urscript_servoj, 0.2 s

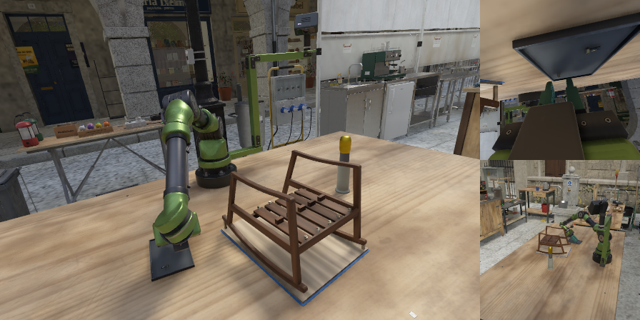R joints 34 62 11 67 -68 127 -57, 314 -241 33, -76 9 -64, -12 -99 0, 25. Camera 871 -317 416, -84 41 -35, 47 88 -9
servoj([0.6008, 1.0751, 0.1833, 1.1637, -1.1945, 2.2171, -1.0008])
rq_move(187)

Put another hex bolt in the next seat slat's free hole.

servoj([0.6026, 1.0800, 0.1825, 1.1606, -1.1938, 2.2129, -0.9998])
rq_move(225)
